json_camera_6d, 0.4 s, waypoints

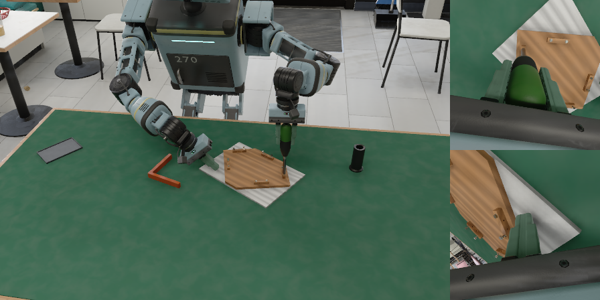R -36 58 1582, 67 62 41, -74 53 42, 0. L 196 -31 1434, 3 87 50, -99 -3 11, 36. Base. Camera 1752, -4 -81 -59
{"right": {"position": [-0.036, 0.058, 1.582], "rotation": [-0.043, 0.587, -0.808, -0.739, 0.526, 0.421], "gripper": 0.000}, "left": {"position": [0.196, -0.031, 1.434], "rotation": [-0.114, 0.495, -0.861, -0.993, -0.033, 0.113], "gripper": 0.036}, "base": [0.000, 0.000, 0.000]}

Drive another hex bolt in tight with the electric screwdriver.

{"right": {"position": [-0.036, 0.062, 1.586], "rotation": [-0.042, 0.592, -0.805, -0.745, 0.519, 0.420], "gripper": 0.000}, "left": {"position": [0.196, -0.025, 1.437], "rotation": [-0.114, 0.498, -0.860, -0.993, -0.034, 0.112], "gripper": 0.023}, "base": [0.000, 0.000, 0.000]}
